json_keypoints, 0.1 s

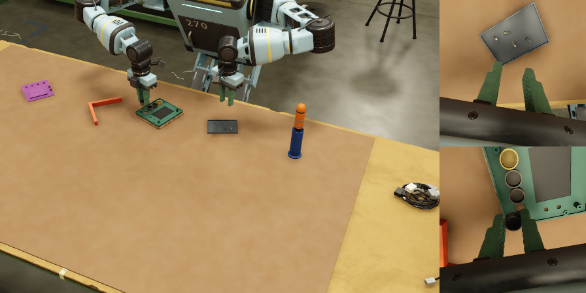R 494 -94 63, 0 -1 -100, 30 95 -1, 22. L 431 217 112, 0 0 -100, -29 -96 0, 29. Base. Camera 1850 788 1161, -71 -30 -64, -40 92 2
{"right": {"points": [494.2, -92.6, 183.4, 487.9, -113.5, 63.6, 500.3, -73.9, 63.3]}, "left": {"points": [431.3, 218.0, 232.3, 423.9, 194.2, 112.5, 438.2, 240.6, 112.2]}, "base": [0.0, 0.0, 0.000]}

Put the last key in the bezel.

{"right": {"points": [498.9, -82.8, 172.5, 494.4, -98.9, 52.5, 504.0, -68.3, 52.4]}, "left": {"points": [430.4, 220.4, 234.0, 422.9, 197.0, 114.0, 437.2, 243.4, 113.9]}}
